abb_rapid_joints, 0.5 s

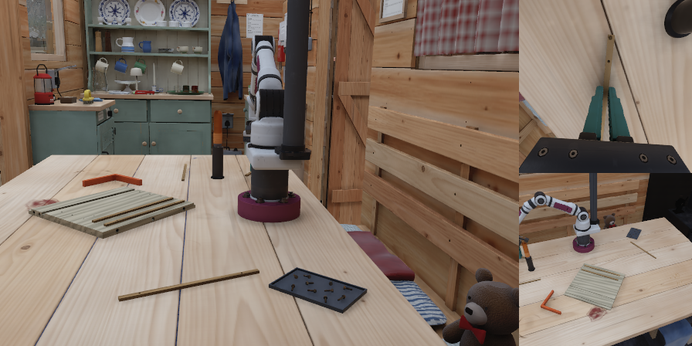R joints 92 54 82 -14 51 12, -16 -476 782, 0 0 -100, 89 -46 0, 8. Camera 188 1221 1149, -13 -97 -22, -99 12 2
MoveAbsJ [92.0,53.5,82.2,-13.8,51.3,11.7], vmax, fine, tool0;
g_MoveTo 8.2;

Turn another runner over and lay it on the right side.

MoveAbsJ [89.7,37.9,91.1,-21.1,55.5,5.9], vmax, fine, tool0;
g_MoveTo 0.2;
